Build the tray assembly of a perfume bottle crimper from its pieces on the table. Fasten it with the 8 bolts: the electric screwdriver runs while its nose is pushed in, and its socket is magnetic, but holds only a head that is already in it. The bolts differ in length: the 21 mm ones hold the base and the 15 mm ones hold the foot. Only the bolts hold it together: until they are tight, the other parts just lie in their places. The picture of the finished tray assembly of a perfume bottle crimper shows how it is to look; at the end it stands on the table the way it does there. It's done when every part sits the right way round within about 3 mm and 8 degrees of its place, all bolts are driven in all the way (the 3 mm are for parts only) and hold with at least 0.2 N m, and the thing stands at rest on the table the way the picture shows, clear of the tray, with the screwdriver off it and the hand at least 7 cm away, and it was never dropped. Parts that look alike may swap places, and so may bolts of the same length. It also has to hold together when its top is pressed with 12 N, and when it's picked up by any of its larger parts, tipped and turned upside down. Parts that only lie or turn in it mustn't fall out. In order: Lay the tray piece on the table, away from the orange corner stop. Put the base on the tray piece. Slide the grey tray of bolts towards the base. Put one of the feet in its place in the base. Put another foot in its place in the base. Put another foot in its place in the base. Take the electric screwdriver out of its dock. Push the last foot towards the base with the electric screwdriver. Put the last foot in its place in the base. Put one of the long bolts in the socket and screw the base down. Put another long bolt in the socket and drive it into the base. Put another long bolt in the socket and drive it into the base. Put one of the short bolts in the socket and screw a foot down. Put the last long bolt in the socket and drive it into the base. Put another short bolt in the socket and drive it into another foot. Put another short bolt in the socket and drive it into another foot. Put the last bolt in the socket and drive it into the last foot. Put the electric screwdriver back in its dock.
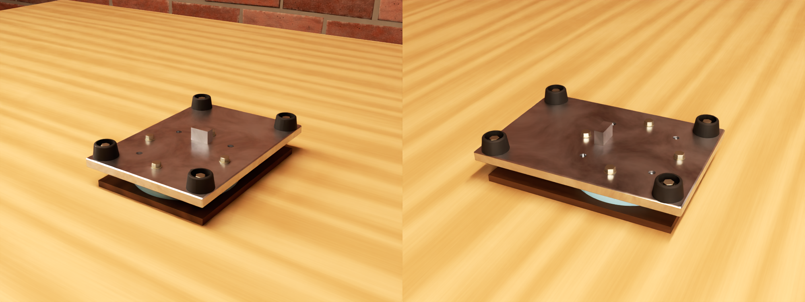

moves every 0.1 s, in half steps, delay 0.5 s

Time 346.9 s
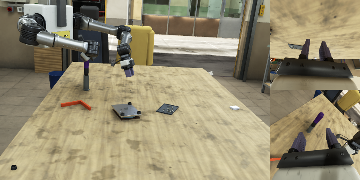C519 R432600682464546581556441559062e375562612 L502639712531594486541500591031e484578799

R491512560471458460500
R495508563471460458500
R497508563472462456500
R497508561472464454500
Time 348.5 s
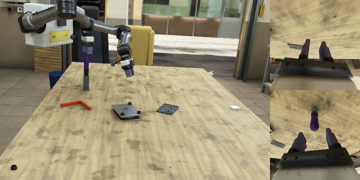C519 R427604722501600501447500585062e411531646 L502639712531594486540500591031e484577798

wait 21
R500500500500500500503
R498508500
R497518497500500500492
R493534496
R493546496500500500487
R495552497
R497552497
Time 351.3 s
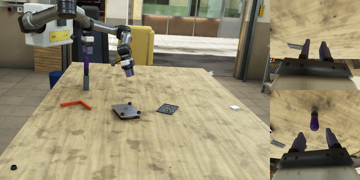C519 R427604722501600501447500585062e411532646 L502639712531594486540500591031e484577799

R498550500
R500548500e512528509
R502538500
R500528500500500500503
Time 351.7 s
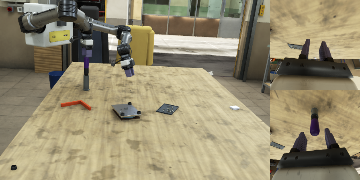C519 R425612722501600501447500585052e413538646 L502639712531594486540500591031e484577799

R500514500
hold
R500500500500500500495
R500500500500500500460
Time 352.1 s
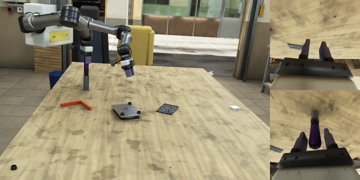C519 R425623721501600500447500585052e415544647 L502639712531594486540500591031e484577799

R500500500500500500460
R500500500500500500460
R500500500500500500460
R500500500500500500460
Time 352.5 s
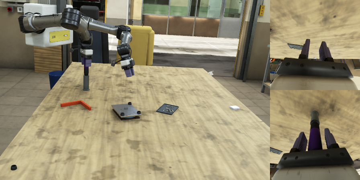C519 R425626722501600501447500585055e416545647 L502639712531594486540500591031e484577799

R500500500500500500466
hold
hold
hold
hold
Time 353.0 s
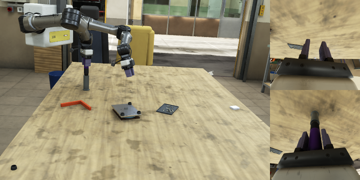C519 R425626721501600501447500585032e416545647 L502639712531594486540500591031e484577799

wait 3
R498492500
R498482500
R500458500
R502436500
R502422500
R500416500e477442494
R500418502
